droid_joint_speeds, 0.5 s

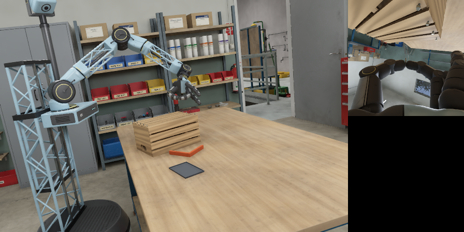R joints -38 53 -32 86 -31 76 29, 746 -2 1016, -15 -87 -48, 99 -9 -13, 0, tips 0 -13 158, 30 115 165, 0 10 160, -30 114 165. Torso joints 505. Base. Camera 860 -1593 1250, -10 97 -20, 99 7 -13

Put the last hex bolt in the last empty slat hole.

[-0.22, 0.47, -0.06, -0.35, -0.02, 0.51, 0.28, 1.00, 0.000, 0.000, 0.000, 0.000, 0.000, 0.000, 0.000, 0.000, 0.000, 0.000, 0.000, 0.000, 0.000, 0.000, 0.000, 0.000]
